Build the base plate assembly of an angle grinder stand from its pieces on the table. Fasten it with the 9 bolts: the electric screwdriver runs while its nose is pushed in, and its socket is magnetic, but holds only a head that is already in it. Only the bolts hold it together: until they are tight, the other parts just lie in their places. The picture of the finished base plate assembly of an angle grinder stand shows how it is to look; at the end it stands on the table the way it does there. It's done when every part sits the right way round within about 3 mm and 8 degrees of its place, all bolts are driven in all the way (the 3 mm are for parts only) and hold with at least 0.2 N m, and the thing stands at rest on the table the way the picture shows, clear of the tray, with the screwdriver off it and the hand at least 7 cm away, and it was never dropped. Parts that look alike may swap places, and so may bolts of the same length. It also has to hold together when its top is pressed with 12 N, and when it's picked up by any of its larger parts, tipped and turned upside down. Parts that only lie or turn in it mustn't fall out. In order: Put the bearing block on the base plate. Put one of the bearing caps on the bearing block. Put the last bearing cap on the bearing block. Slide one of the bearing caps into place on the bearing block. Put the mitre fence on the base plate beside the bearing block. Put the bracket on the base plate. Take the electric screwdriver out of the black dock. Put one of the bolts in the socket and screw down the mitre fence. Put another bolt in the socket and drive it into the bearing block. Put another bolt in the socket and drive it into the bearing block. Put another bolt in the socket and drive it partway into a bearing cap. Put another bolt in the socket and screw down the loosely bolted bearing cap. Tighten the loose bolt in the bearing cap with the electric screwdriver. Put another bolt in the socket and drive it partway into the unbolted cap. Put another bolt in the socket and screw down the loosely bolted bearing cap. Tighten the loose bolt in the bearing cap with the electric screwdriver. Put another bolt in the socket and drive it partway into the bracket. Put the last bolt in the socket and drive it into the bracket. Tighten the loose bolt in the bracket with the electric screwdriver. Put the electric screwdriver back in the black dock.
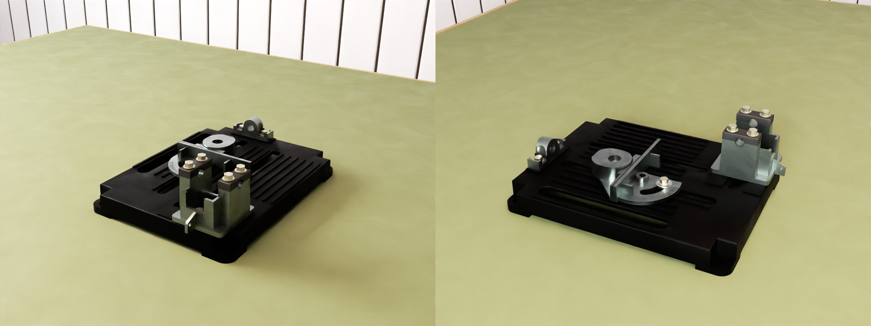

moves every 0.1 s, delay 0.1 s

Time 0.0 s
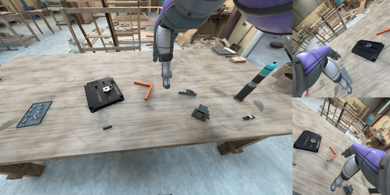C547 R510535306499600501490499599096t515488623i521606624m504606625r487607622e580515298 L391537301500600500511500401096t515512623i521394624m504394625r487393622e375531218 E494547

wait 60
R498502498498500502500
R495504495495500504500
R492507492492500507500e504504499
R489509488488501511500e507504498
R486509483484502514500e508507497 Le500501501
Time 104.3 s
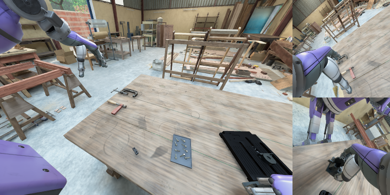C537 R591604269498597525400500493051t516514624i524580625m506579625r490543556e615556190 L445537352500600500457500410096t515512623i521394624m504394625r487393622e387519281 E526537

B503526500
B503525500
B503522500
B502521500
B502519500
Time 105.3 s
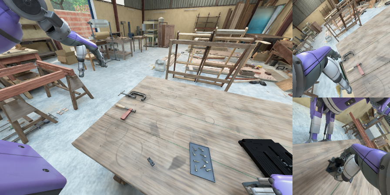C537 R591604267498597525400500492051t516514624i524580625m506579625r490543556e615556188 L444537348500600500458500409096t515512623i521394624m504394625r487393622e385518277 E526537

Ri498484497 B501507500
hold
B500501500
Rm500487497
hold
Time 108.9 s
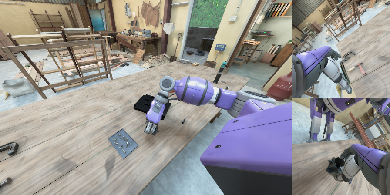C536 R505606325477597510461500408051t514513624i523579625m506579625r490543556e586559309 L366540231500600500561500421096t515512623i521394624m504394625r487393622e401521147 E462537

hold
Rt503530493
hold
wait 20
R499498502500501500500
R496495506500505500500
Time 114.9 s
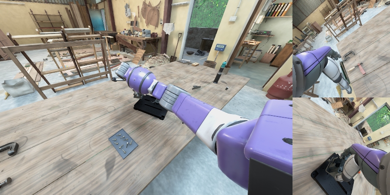C536 R486601389525597492528501596051t515514624i524580625m506579625r490543556e526561322 L366540231500600500561500421096t515512623i521394624m504394625r487393622e401521147 E462537

R508525496500515499500
R505521498501509500500
R502519499501505500500
R501515499
R500507500
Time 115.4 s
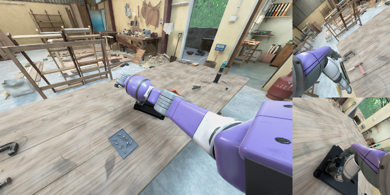C536 R489613388524596487547500588051t515514624i524580625m506579625r490543556e521564320 L366540231500600500561500421096t515512623i521394624m504394625r487393622e401521147 E462537

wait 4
R500500500
hold
Rt503530493
hold
hold
hold
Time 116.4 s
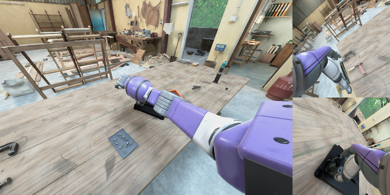C536 R489614388524596488547500588051t515514624i524580625m506579625r490543556e520565319 L366540231500600500561500421096t515512623i521394624m504394625r487393622e401521147 E462537

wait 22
Rt502529493
hold
Rt502529494
hold
hold
hold
hold
hold
hold
hold
hold
hold
hold
hold
hold
hold
hold
hold
hold
R500497500
R500491500
R500485500t501530493
R500483500
R500486500
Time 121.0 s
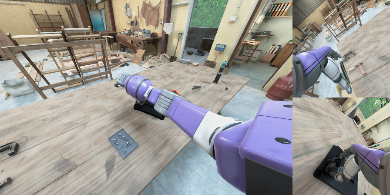C536 R489611388524596488547500588051t515514624i524580625m506579625r490543556e521564320 L366540231500600500561500421096t515512623i521394624m504394625r487393622e401521147 E462537

R500500500t502529494
R500514500499500500500
R500518500
R499513500
R500507500
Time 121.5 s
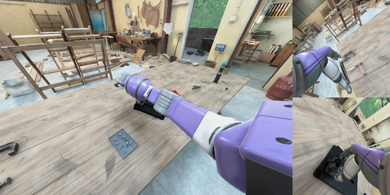C536 R489613388523596487547501588051t515514624i524580625m506579625r490543556e520564320 L366540231500600500561500421096t515512623i521394624m504394625r487393622e401521147 E462537

R500502500
hold
hold
Rt503530494
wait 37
Rt503530493
hold
hold
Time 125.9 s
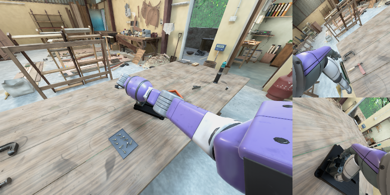C536 R489615388523596487547501588051t515514624i524580625m506579625r490543556e520565319 L366540231500600500561500421096t515512623i521394624m504394625r487393622e401521147 E462537

hold
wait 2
R500498500
R500492500
R499486500
R498483500
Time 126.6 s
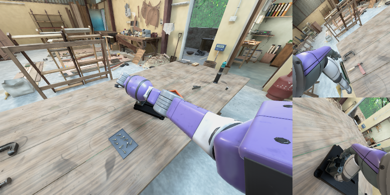C536 R489612388524596487547501588051t515514624i524580625m506579625r490543556e520565319 L366540231500600500561500421096t515512623i521394624m504394625r487393622e401521147 E462537

R499485500
R500498500
R500512500
R500517500
R500514500
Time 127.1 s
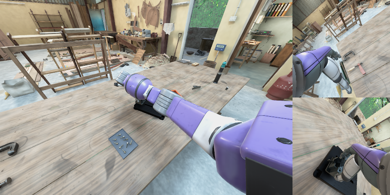C536 R489612388523596487547501588051t516514624i524580625m506579625r490543556e520564320 L366540231500600500561500421096t515512623i521394624m504394625r487393622e401521147 E462537

R500508500
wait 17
Rt502529494
hold
hold
hold
hold
hold
hold
hold
hold
hold
hold
hold
hold
hold
hold
hold
hold
Rt501529494
hold
hold
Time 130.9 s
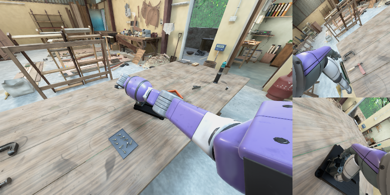C536 R489615388523596487547501588051t515514624i524580625m506579625r490543556e519565319 L366540231500600500561500421096t515512623i521394624m504394625r487393622e401521147 E462537

hold
hold
hold
hold
Rt502530494
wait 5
Rt503530493
hold
hold
hold
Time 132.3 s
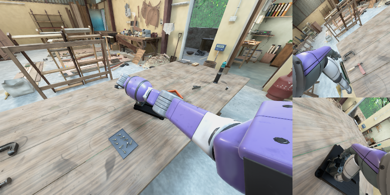C536 R489615388523596487547501588051t515514624i524580625m506579625r490543556e519565319 L366540231500600500561500421096t515512623i521394624m504394625r487393622e401521147 E462537

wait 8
Ri498484497m500487498
hold
hold
Rt502529494m500486497
hold
hold
hold
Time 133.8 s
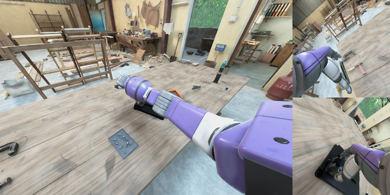C536 R489615388523596487547501588051t515514624i523580625m506579626r490543556e519565319 L366540231500600500561500421096t515512623i521394624m504394625r487393622e401521147 E462537

hold
Ri499484497
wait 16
Rm499486496
hold
hold
Rm500487497
hold
hold
hold
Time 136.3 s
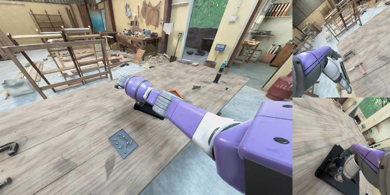C536 R489615388523596487547501588051t515513625i524579625m506579626r490543556e519565319 L366540231500600500561500421096t515512623i521394624m504394625r487393622e401521147 E462537

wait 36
Rm499486496
hold
hold
hold
Rm500487497
hold
hold
hold
hold
hold
hold
hold
hold
hold
hold
hold
hold
hold
hold
hold
hold
hold
hold
hold
hold
hold
hold
hold
hold
hold
hold
hold
hold
hold
Rt501530493
hold
Rm500486496
hold
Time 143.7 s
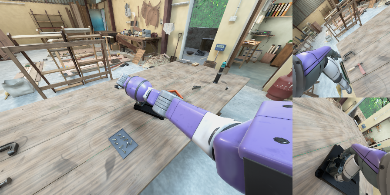C536 R489615388523596487547501588051t515513624i524579625m506579626r490543556e519565319 L366540231500600500561500421096t515512623i521394624m504394625r487393622e401521147 E462537

hold
Ri499485498
hold
Rt502530494
hold
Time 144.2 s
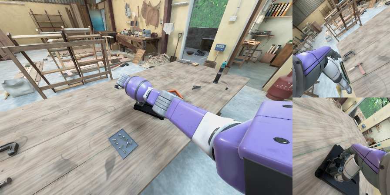C536 R489615388523596487547501588051t515513624i524579625m506579626r490543556e519565319 L366540231500600500561500421096t515512623i521394624m504394625r487393622e401521147 E462537

hold
Rt503530493
hold
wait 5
R497500500
R493501500
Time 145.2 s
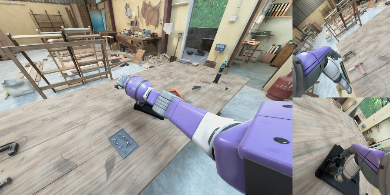C536 R489615388523596487547501588051t515514624i524580625m506579626r490543556e519565319 L366540231500600500561500421096t515512623i521394624m504394625r487393622e401521147 E462537

R491502500500500499500
R491502500
R493503500
R497505500
R500505500
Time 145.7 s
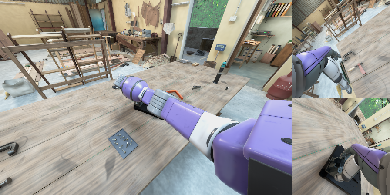C536 R485616388524596487547500588051t515514624i524580625m506579626r490543556e514563318 L366540231500600500561500421096t515512623i521394624m504394625r487393622e401521147 E462537

R500502500m499486496
hold
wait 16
Rt501530493
hold
hold
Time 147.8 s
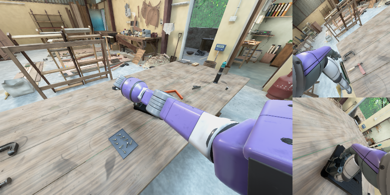C536 R485617388524596487547500588051t515514624i524580625m506579626r490543556e513563317 L366540231500600500561500421096t515512623i521394624m504394625r487393622e401521147 E462537

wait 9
Rt502529493
hold
hold
hold
hold
hold
hold
hold
Rt503530494
hold
hold
Rt502530494
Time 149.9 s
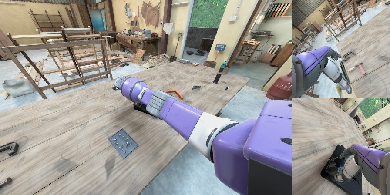C536 R485617388524596487547500588051t515513624i524580625m506579625r490543556e513563317 L366540231500600500561500421096t515512623i521394624m504394625r487393622e401521147 E462537

hold
hold
hold
hold
hold
hold
hold
hold
hold
hold
hold
hold
hold
Rt501530493
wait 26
Rt502530493
hold
hold
hold
hold
hold
hold
hold
hold
hold
hold
hold
hold
hold
hold
hold
hold
hold
hold
hold
hold
Ri498484497
hold
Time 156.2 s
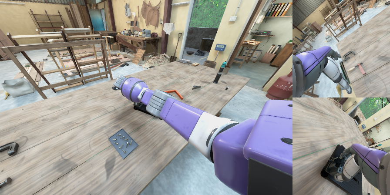C536 R485617388524596487547500588051t515514624i524580625m506579625r490543556e513563317 L366540231500600500561500421096t515512623i521394624m504394625r487393622e401521147 E462537

hold
Rt503530494
hold
hold
hold
Rt501530494
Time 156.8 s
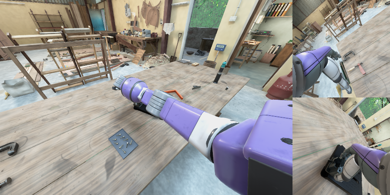C536 R485617388524596487547500588051t516513625i523579625m506579625r490543556e513563317 L366540231500600500561500421096t515512623i521394624m504394625r487393622e401521147 E462537

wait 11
Rt502530493
hold
hold
hold
hold
hold
Rt501530494m501487497
hold
Ri499485498
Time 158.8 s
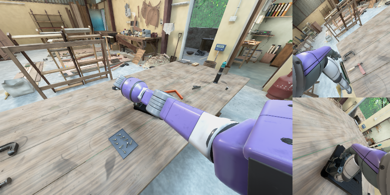C536 R485617388524596487547500588051t515513624i523579625m506579625r490543556e513563317 L366540231500600500561500421096t515512623i521394624m504394625r487393622e401521147 E462537

hold
hold
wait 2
Rt503530493
hold
Rm499486496
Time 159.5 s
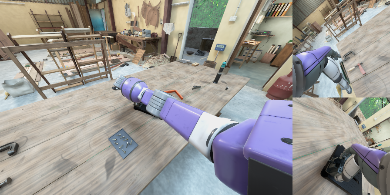C536 R485617388524596487547500588051t514513624i524579625m507579626r490543556e513563317 L366540231500600500561500421096t515512623i521394624m504394625r487393622e401521147 E462537

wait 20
Ri499484497
hold
hold
hold
hold
hold
hold
hold
hold
hold
hold
hold
Rt503530494
hold
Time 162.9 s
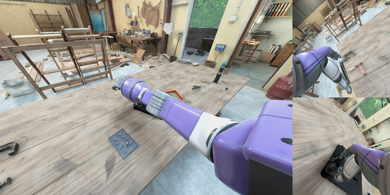C536 R485617388524596487547500588051t515513624i524579625m506579625r490543556e513563317 L366540231500600500561500421096t515512623i521394624m504394625r487393622e401521147 E462537

hold
hold
hold
hold
hold
Rm499487497
hold
hold
Rm500487497
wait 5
Ri499485498
hold
hold
Rt502530493
hold
hold
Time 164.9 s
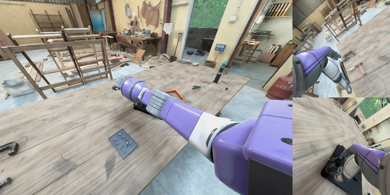C536 R485617388524596487547500588051t515514624i524580625m506579625r490543556e513563317 L366540231500600500561500421096t515512623i521394624m504394625r487393622e401521147 E462537

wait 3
Ri499484497
hold
R500500500500500501500
R501499499501500502500
R502499499502500502500
R502501500
hold
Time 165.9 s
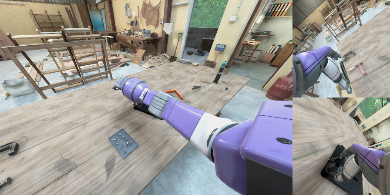C536 R485617388522597488547500588051t515514624i524579625m506579626r490543556e516565318 L366540231500600500561500421096t515512623i521394624m504394625r487393622e401521147 E462537

R499502500
hold
R499501499
R500500500
hold
hold
